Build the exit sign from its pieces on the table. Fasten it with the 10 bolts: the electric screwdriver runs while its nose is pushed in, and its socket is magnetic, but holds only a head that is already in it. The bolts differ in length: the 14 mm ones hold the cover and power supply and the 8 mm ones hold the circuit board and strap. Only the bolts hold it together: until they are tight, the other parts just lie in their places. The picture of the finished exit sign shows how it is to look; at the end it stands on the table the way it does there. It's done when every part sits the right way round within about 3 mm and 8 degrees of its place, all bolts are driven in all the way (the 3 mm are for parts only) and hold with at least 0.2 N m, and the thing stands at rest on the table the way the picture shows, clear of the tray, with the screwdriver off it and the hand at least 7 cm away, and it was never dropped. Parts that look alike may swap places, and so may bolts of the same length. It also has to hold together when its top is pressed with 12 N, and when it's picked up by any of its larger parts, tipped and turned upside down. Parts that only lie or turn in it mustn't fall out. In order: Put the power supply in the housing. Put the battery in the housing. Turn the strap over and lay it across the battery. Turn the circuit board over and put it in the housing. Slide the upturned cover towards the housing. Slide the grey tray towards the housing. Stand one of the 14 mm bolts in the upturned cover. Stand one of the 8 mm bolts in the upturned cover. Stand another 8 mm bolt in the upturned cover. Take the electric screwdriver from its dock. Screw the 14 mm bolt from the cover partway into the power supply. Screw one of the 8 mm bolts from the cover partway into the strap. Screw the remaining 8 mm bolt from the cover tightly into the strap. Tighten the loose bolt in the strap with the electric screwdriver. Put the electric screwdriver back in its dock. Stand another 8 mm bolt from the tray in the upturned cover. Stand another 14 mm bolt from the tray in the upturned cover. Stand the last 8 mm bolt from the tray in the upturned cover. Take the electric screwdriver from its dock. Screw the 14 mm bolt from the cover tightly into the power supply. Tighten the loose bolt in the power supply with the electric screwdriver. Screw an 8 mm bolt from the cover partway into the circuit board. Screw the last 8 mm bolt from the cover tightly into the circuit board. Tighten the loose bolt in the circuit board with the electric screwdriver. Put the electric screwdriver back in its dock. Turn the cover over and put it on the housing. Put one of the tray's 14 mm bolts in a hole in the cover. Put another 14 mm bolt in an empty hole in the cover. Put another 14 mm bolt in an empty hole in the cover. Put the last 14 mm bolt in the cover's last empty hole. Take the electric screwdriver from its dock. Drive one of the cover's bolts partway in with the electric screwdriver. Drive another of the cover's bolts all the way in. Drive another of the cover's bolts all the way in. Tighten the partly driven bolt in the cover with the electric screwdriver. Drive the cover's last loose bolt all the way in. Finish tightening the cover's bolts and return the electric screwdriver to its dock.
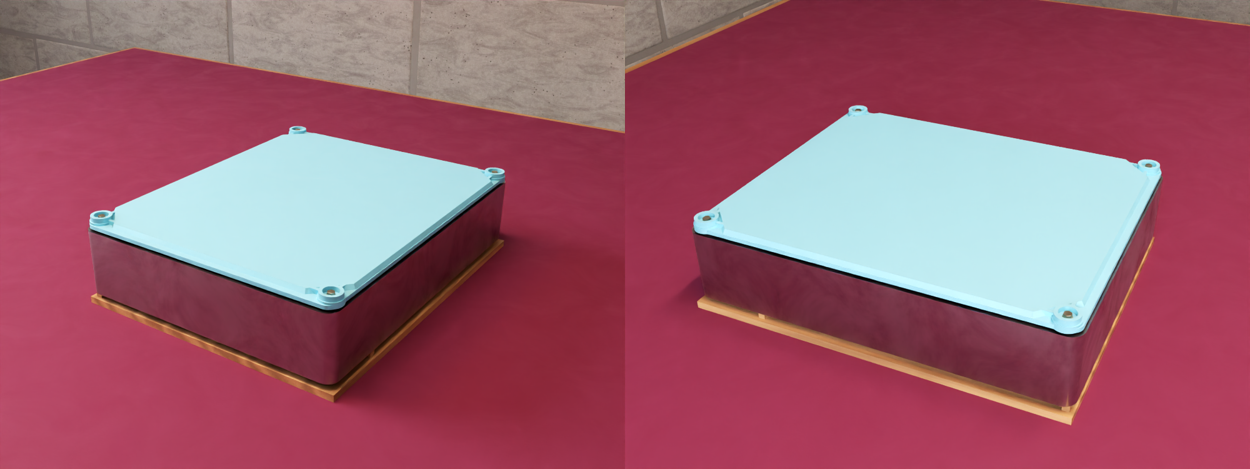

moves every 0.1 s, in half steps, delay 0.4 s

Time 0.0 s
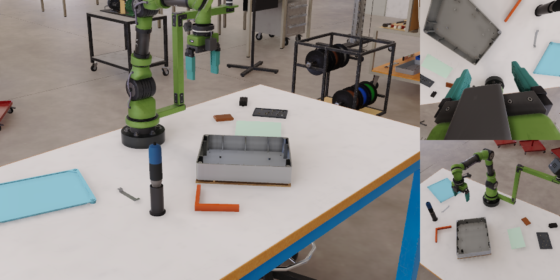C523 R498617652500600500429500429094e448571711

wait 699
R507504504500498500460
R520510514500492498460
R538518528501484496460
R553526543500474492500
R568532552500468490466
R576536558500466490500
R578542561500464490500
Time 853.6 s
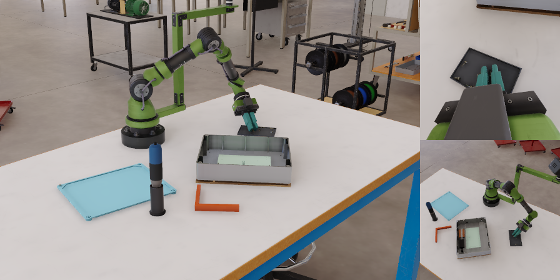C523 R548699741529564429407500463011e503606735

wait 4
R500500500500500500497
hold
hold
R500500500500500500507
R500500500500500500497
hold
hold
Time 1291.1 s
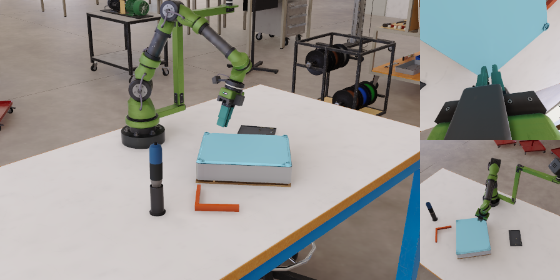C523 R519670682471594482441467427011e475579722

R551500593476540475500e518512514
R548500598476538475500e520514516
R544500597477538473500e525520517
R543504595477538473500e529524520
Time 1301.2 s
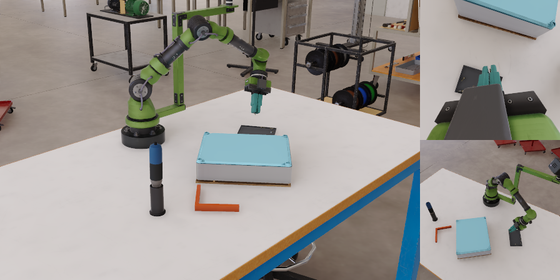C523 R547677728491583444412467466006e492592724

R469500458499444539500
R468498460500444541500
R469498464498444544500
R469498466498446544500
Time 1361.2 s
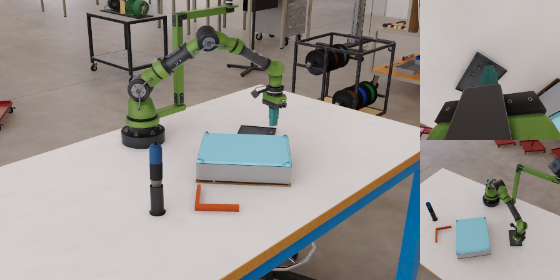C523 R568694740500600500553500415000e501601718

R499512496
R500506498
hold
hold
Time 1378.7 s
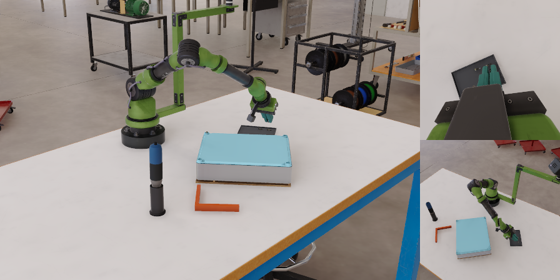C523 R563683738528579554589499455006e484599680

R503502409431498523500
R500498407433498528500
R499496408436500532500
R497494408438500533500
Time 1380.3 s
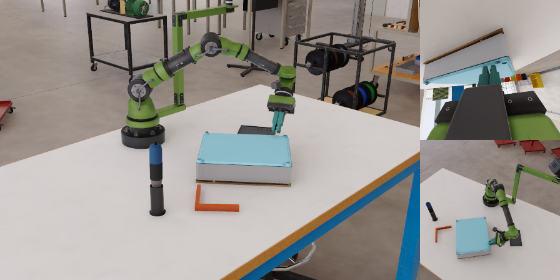C523 R563679687477575438594500465006e505606717

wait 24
R502502500
R502504501
R500508502
R499508502
R498508500
R498506500
R500504502
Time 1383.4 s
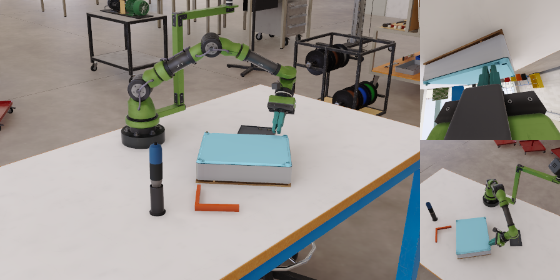C523 R564680687477575438594499465006e505607717

R500506502
hold
R500500500
hold
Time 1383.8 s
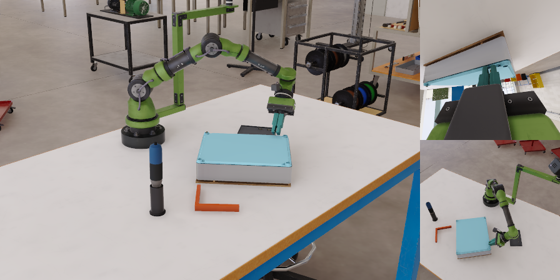C523 R563681687477575437594499465006e505607717

hold
hold
hold
hold
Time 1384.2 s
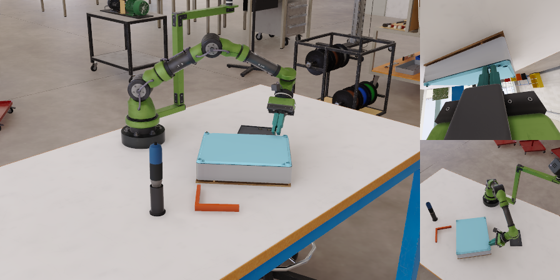C523 R563681687477575437594500465006e505607717

hold
R500500500500500500508
hold
hold
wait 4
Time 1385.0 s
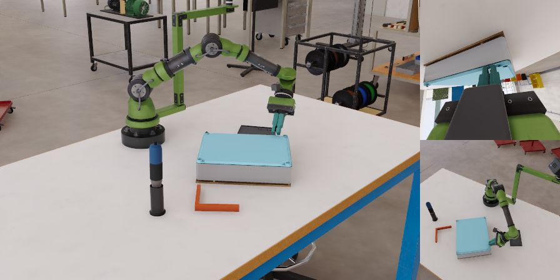C523 R563681687477575438594500465006e505607717

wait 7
R500500500506500499500
R500498500515500494500
R500498500524500490500
R500498502530500489500
R500496502534500488500
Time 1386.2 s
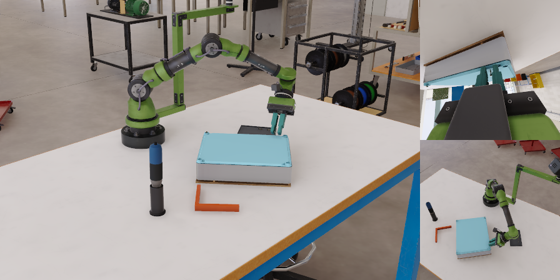C523 R563681687477575438594500465014e505607716

R502496501536500487500
R502496501536500487500
R499496502536500487500
R499494502536500485500
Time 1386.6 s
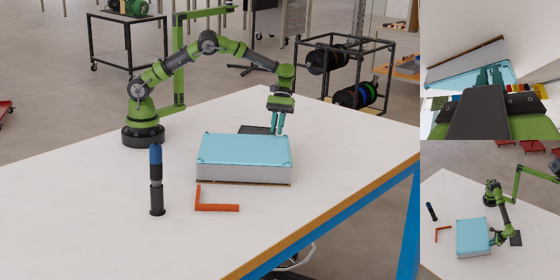C523 R563681688483587453594500465014e500601708

R499494502534500488500
R500496500530500489500
R500498498525500492500
R500498500515502494500
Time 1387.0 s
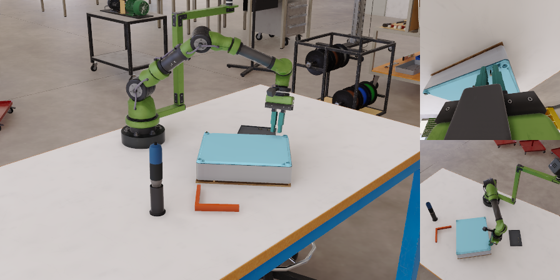C523 R563680688492597478594500465014e494597699

hold
R500500500
hold
hold
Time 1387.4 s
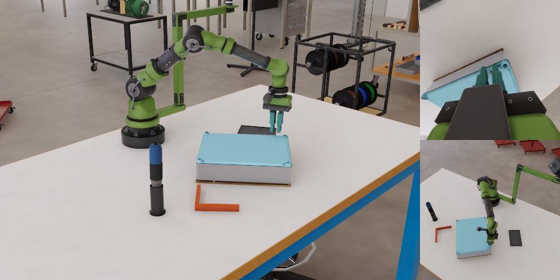C523 R563679688500600499594500465014e490597692

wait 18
R500500500500500500497
hold
hold
hold
R500500500500500500497
hold
R500500500500500500497
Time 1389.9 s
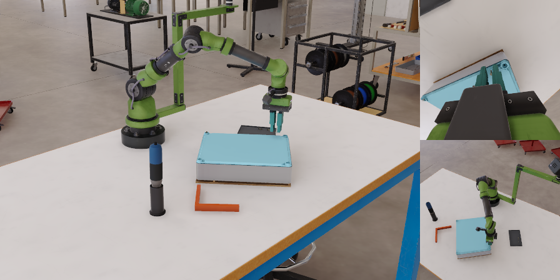C523 R563679688500600500593500464014e490596692

hold
hold
hold
hold
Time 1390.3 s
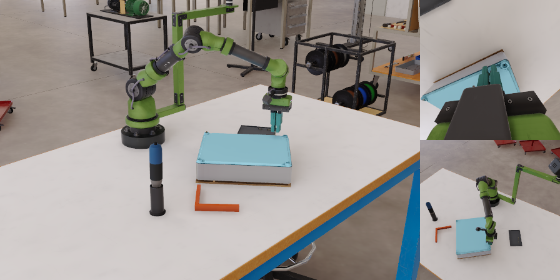C523 R563679688500600500593500464006e490596692

R500500500500500500507
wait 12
R502498500500498500504
R506488499
R514484499500496500500
R530490497500490500500
R538498497500488500500
R533502500500490500500
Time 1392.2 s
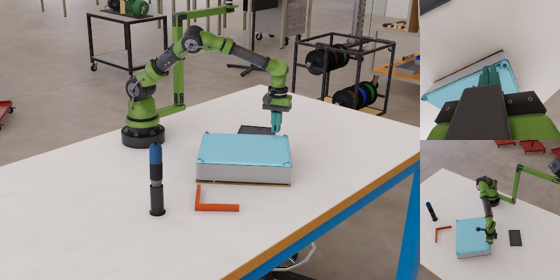C523 R564678688500600500594500465005e490597692

R523502501500492500500
R512500499
hold
hold
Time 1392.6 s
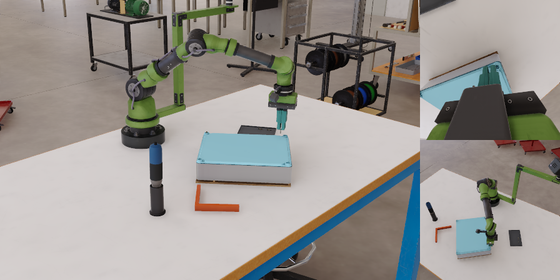C523 R570676687500600500596500471005e495602693

hold
hold
hold
hold
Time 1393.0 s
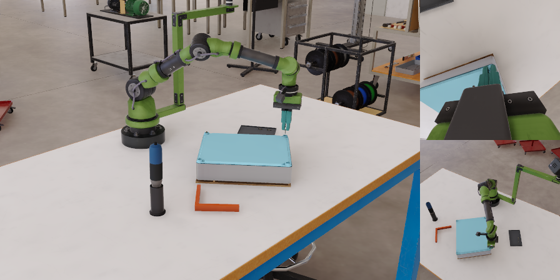C523 R572676688500600500596500474005e496603693

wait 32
R500502500
R499504496
R499508496
R500508498
R500506500
hold
hold
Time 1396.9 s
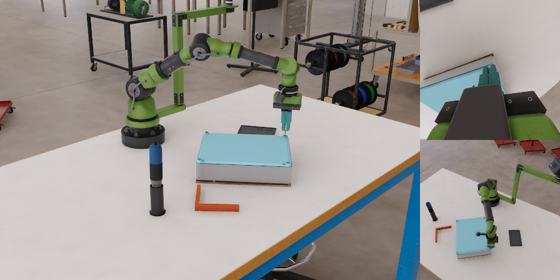C523 R572677687500600500596500474005e496603693

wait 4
R500502500
R500506500
R500506500
R500506500
R502506500
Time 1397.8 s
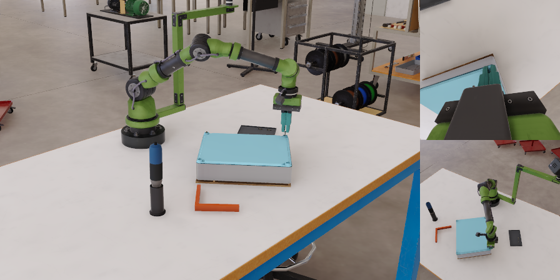C523 R572678687500600500596500474005e496604692

R502506500
hold
R500504500
R500504500
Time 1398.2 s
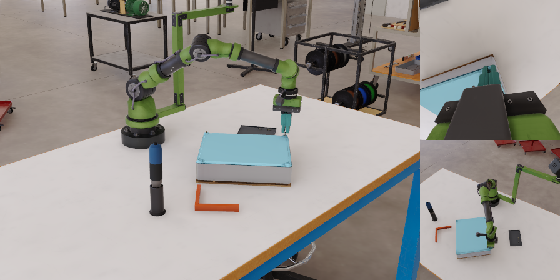C523 R572679687500600500597500474005e497604692

R500504498
hold
R500502500
hold
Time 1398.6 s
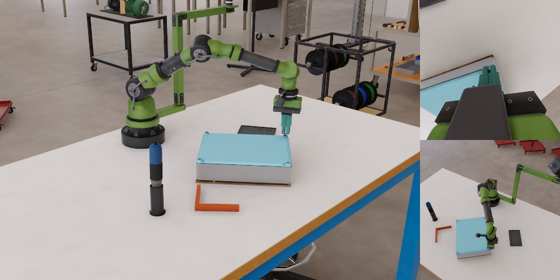C523 R572680687500600500596500474005e497605692

hold
hold
hold
hold
hold
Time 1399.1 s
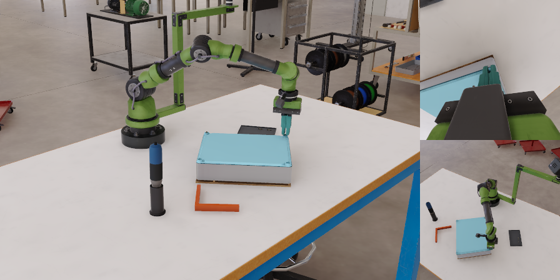C523 R572681687500600500596500474005e497605692

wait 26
R500500500500500500514
R500500500500500500508
hold
hold
hold
hold
hold
hold
hold
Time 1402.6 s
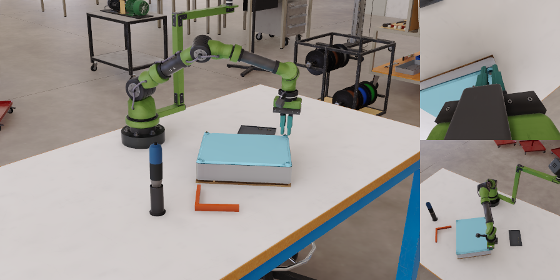C523 R572681687500600500596500474013e497605692

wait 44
R500496500
R500486502
R500480502500500500505
R500480500500506500500
R500486498500516500500
R501494498500534500500
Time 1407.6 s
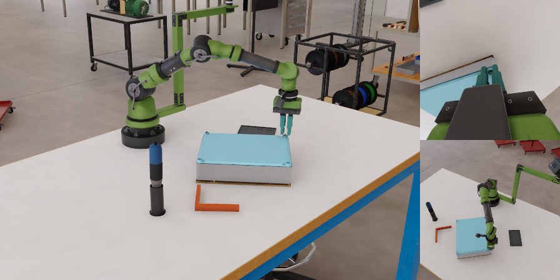C523 R572680687500600500596500474013e497604692

R503500497500546500500
R503504497500552500500
R503504497500548500500
R501504498500534500500
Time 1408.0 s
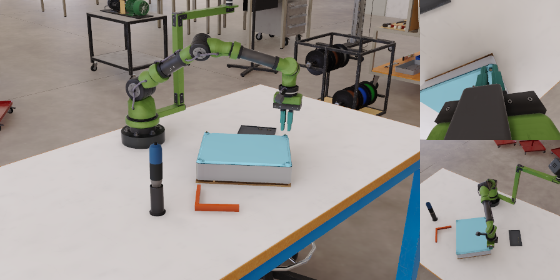C523 R572677687500600500594500465018e496603693

R501502498500520500500
R500500498500510500500
R500500500
hold
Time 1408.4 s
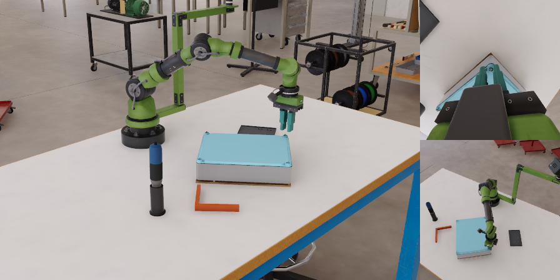C523 R573677686500600500576500435018e497604694

hold
hold
hold
hold
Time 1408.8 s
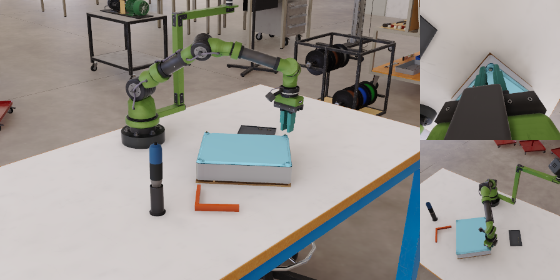C523 R573677686500600500571500430018e497604695

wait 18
R500502500
R500506498
R500510498
R500512500
R500512502
R502512501
R502510501
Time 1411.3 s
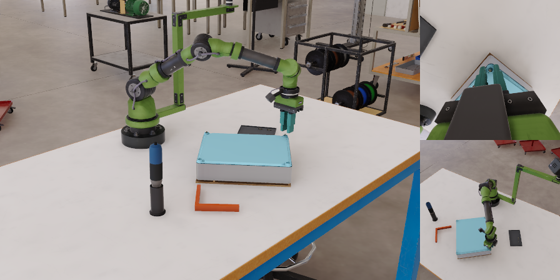C523 R573679686500600500571500430018e498604694

R500508502
hold
hold
hold
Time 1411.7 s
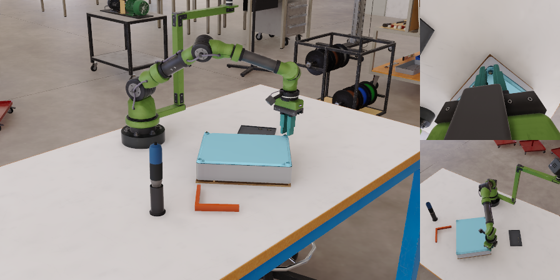C523 R573681686500600500571500430018e498605694

hold
hold
R500500500500500500497
R500500500500500500509
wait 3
R500500500500500500497
hold
hold
R500500500500500500497
hold
R500500500500500500497
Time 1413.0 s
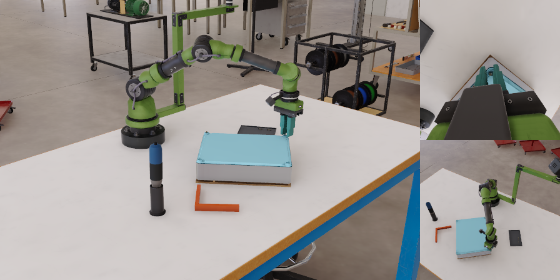C523 R573682686500600500571500430016e498605694

hold
hold
hold
hold
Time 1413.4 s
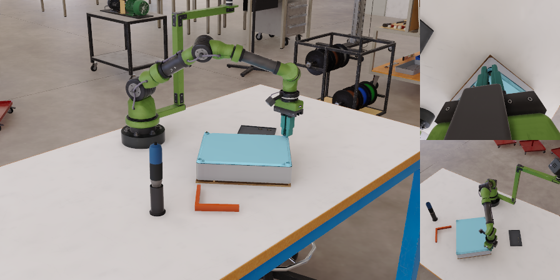C523 R573682686500600500571500430007e498605694

hold
R500500500500500500506
hold
hold
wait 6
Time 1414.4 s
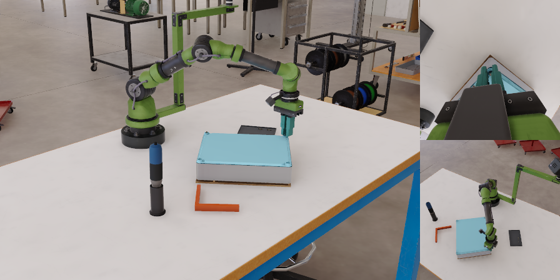C523 R573682686500600500571500430012e498605694

hold
hold
hold
hold
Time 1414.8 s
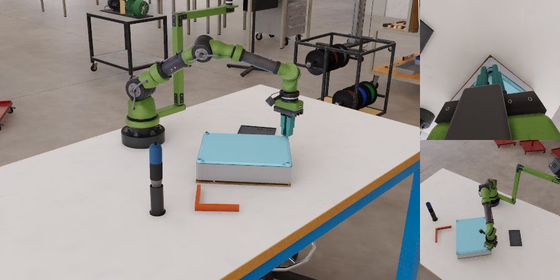C523 R573682686500600500571500430012e498605694

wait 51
R500492500
R500480500
R499472506500504498503
R496472519498510492500
R492484543494520485500
R490506568492532475500e459442526
R488518587490540467503
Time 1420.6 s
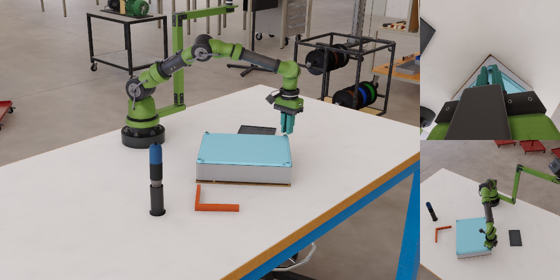C523 R573678687501600500571499429012e497603695

R487520593492544465496
R487518592494544466500
R484520588498542466500
R481520585502538467500
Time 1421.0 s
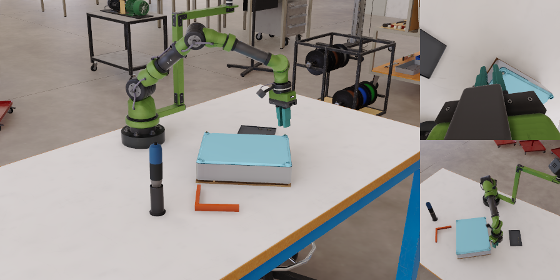C523 R571678700517598492552484416015e489592701

R479516577509534467500
R479514569511532467500
R479512558511528469500
R481510550512522472500e481496558
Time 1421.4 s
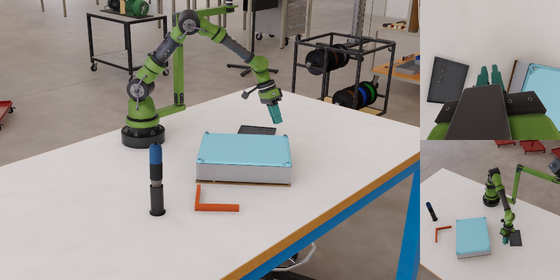C523 R568682720538591482520473406011e484585717

R480510544511520477500
R481512542511520477500
R478512546514522472500
R475512557516524465500
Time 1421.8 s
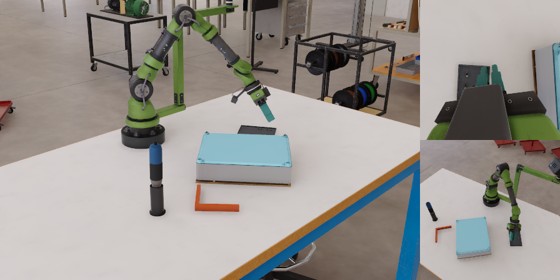C523 R563685733554582479495479402011e479582732

R478508555514522466500
R485506541512516474500e523516501
R493506520509510486500
R498504507
